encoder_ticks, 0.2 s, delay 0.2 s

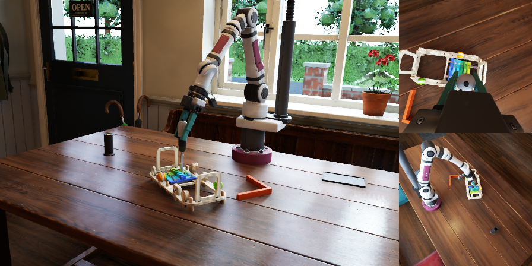R joints 14 13 125 -22 22 23, 388 -123 168, 38 -19 -91, -47 -88 -1, 35. Camera 1375 488 471, -85 -46 -24, -49 87 3
2211,2197,3467,1793,2296,2308,35

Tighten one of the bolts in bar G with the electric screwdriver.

2212,2201,3470,1793,2288,2312,25
